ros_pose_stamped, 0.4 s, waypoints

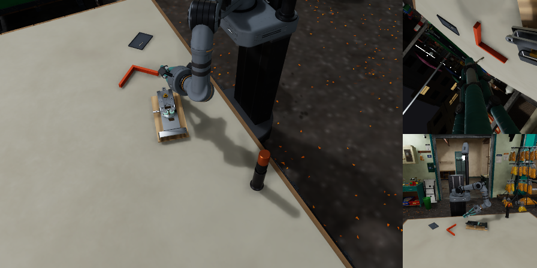R 455 93 117, 12 -91 -40, 1 40 -92, 9. Base. Camera 745 1045 1025, -25 -53 -81, -89 45 -2
pose: {position: {x: 0.4552, y: 0.0931, z: 0.1167}, orientation: {x: -0.028, y: 0.835, z: -0.547, w: 0.053}}
gripper: {position: 0.0088}
base: {forward: 0.0000, left: 0.0000, turn_left: 0.000}

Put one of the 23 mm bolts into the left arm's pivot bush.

pose: {position: {x: 0.4678, y: 0.1749, z: 0.1196}, orientation: {x: -0.177, y: 0.769, z: -0.597, w: 0.148}}
gripper: {position: 0.0002}
